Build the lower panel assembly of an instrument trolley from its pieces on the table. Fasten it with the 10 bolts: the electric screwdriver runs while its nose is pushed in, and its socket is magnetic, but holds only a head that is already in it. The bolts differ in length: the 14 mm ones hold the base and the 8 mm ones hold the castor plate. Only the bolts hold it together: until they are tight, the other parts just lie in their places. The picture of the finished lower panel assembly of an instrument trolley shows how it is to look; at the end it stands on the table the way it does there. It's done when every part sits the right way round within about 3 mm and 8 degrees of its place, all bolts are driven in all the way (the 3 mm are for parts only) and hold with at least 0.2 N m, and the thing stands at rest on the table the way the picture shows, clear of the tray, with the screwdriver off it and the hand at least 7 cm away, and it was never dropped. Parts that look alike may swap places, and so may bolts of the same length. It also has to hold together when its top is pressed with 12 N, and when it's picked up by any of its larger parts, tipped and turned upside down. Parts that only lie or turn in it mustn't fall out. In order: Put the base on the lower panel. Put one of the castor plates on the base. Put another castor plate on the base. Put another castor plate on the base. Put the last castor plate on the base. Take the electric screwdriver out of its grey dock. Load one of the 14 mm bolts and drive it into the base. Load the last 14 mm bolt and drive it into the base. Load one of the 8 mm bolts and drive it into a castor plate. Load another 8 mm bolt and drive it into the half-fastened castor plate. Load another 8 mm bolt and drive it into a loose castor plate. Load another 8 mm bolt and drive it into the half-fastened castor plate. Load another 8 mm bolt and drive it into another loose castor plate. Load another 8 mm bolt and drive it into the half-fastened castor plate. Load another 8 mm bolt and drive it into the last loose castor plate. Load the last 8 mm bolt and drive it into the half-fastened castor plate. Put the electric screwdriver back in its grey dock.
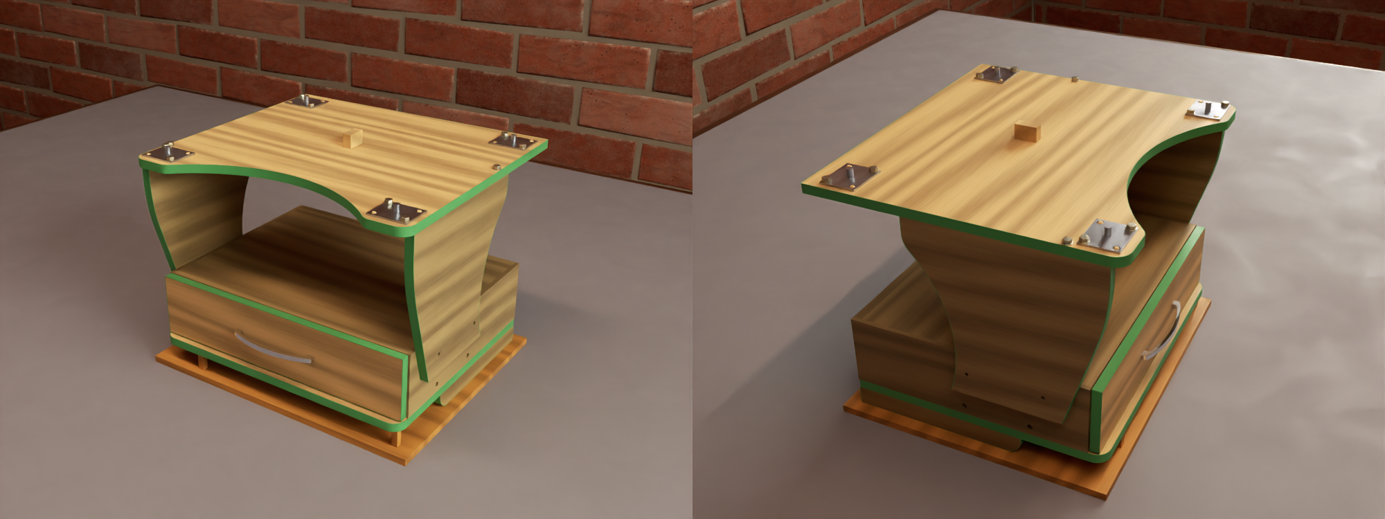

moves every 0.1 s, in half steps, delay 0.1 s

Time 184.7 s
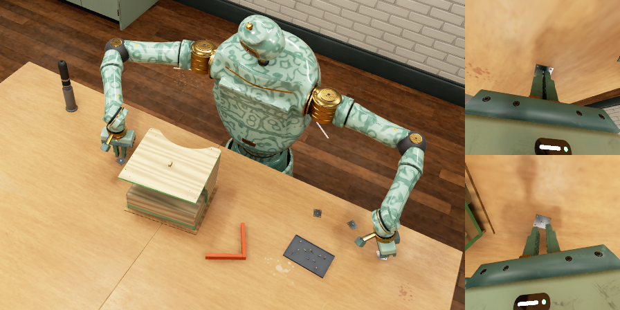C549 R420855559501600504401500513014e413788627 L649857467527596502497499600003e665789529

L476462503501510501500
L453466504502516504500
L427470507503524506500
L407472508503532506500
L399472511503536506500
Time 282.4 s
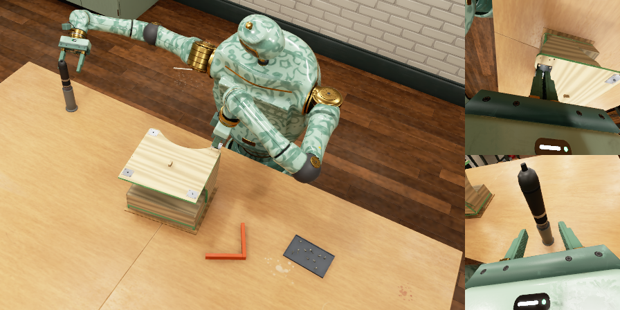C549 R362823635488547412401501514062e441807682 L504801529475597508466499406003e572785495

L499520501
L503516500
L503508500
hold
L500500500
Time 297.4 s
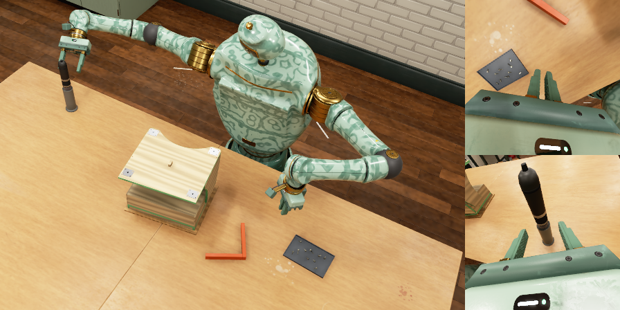C549 R363823635488547412401501513062e440807682 L562831486492600501484498599010e637783502

L577542445493590493500
L574542445494592492500
L570540447494588492500
L565538451497580492500
L546538466497558494500
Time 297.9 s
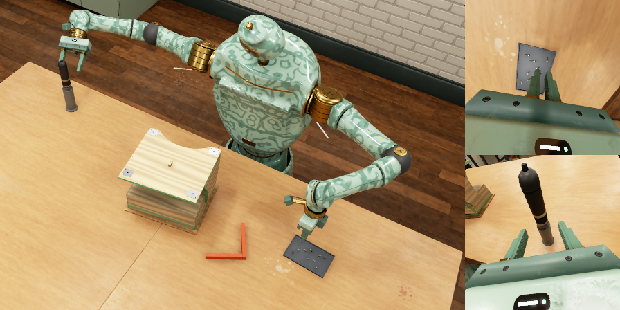C549 R363823635488547412401501514062e440807682 L582843472499600499561501579010e646785507

L525538482498534496500
L510536492500516497500
L503534497
L503522500
L501510501
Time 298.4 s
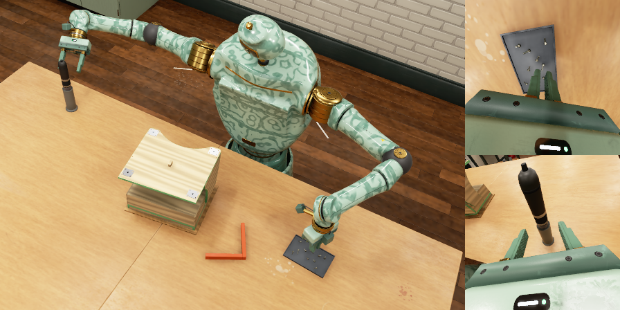C549 R362823635488547412401501514062e440807682 L589853467502600499582499557010e647787508

hold
hold
L500500500
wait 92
R500500500
R500502494
R499504486
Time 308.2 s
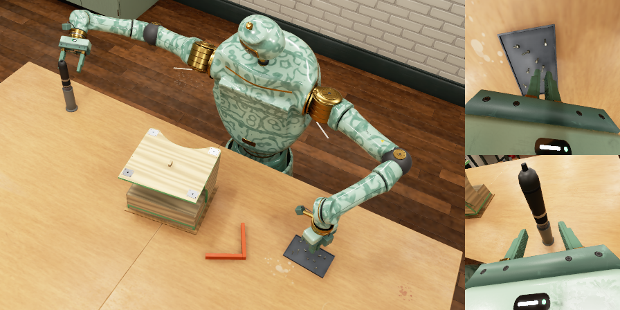C549 R363823635488547412401501514062e440807682 L590854467502600499582499557010e647788508

R499510477
R498516469
R498518460
R498516458
R495510461
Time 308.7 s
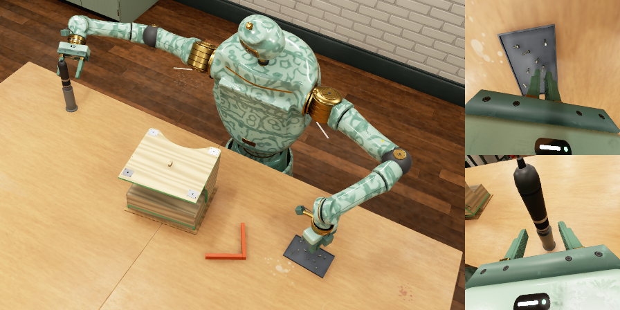C549 R362826628489547412401501513062e440809681 L590854467502600499582499557010e647788508

R495506466
R497502473
R499500483e495508493
R500498492
hold
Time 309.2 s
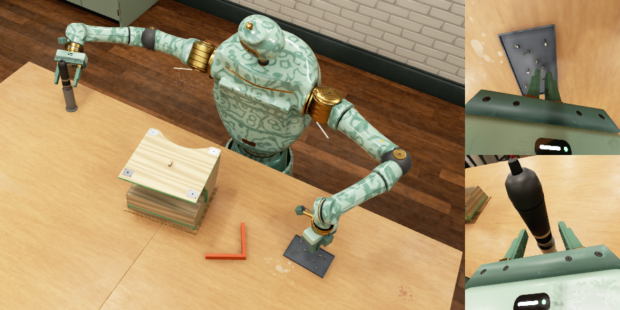C549 R361828620489547412401501513062e438811679 L590854467502600499582499557010e647788508

R500500500
R500500500500500500460
R500500500500500500460
R500498500500500500460
R500498500500500500490
